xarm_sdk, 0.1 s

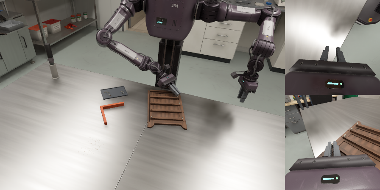R 345 156 799, 42 82 -40, 89 -45 1, 6. L 327 492 849, 1 0 -100, -95 -31 -1, 24. Base. Camera 1314 248 1490, -76 -24 -60, -33 94 4
right.set_servo_cartesian([344.8, 156.4, 798.9, 179.1, -66.3, 63.8])
right.set_gripper_position(47)
left.set_servo_cartesian([327.4, 491.9, 848.8, -179.6, -0.1, -72.2])
left.set_gripper_position(187)
base.move(0.0, 0.0, 0.0)

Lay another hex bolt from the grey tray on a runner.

right.set_servo_cartesian([344.7, 156.5, 798.9, 179.2, -66.4, 63.8])
right.set_gripper_position(124)
left.set_servo_cartesian([327.3, 491.8, 848.9, -179.5, -0.1, -72.2])
